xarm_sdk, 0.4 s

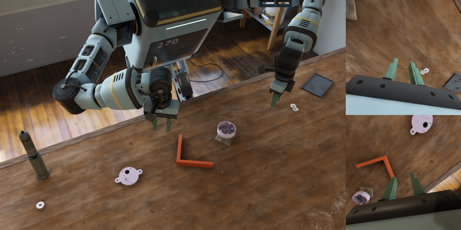R 447 -235 893, 0 0 -100, -57 -82 0, 36. L 486 246 857, -1 0 -100, -49 87 1, 31. Base. Camera 1136 -537 1727, -62 31 -72, 44 90 1
right.set_servo_cartesian([447.3, -234.6, 892.7, 179.9, 0.3, -34.8])
right.set_gripper_position(281)
left.set_servo_cartesian([485.6, 245.9, 856.9, 179.7, -0.4, -150.9])
left.set_gripper_position(236)
base.move(0.0, 0.0, 0.0)

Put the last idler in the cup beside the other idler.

right.set_servo_cartesian([448.3, -234.5, 892.3, 179.8, 0.3, -34.8])
left.set_servo_cartesian([486.7, 297.0, 846.0, 179.8, -0.5, -167.7])
